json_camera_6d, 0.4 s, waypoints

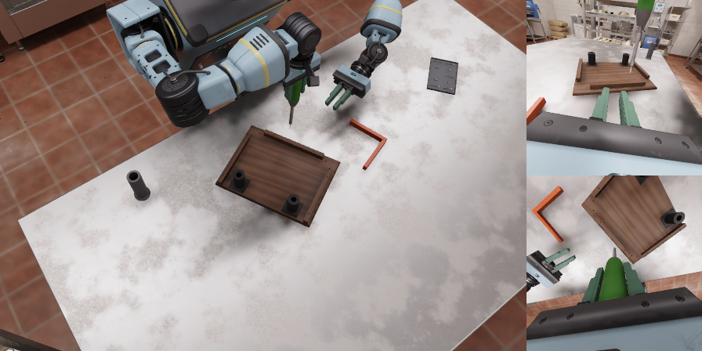R 85 -226 1203, -1 48 88, -82 50 -28, 34. L 213 -221 1375, -65 75 -16, -73 -54 42, 19. Base. Camera 1961, 1 -48 -88
{"right": {"position": [0.085, -0.226, 1.203], "rotation": [0.578, 0.720, -0.384, -0.816, 0.504, -0.283], "gripper": 0.034}, "left": {"position": [0.213, -0.221, 1.375], "rotation": [-0.226, -0.393, -0.891, -0.729, -0.539, 0.423], "gripper": 0.019}, "base": [0.000, 0.000, 0.000]}

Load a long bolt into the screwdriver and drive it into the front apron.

{"right": {"position": [0.038, -0.216, 1.229], "rotation": [0.577, 0.721, -0.383, -0.817, 0.504, -0.282], "gripper": 0.000}, "left": {"position": [0.300, -0.255, 1.409], "rotation": [-0.507, -0.328, -0.797, -0.534, -0.606, 0.589], "gripper": 0.023}, "base": [0.000, 0.000, 0.000]}
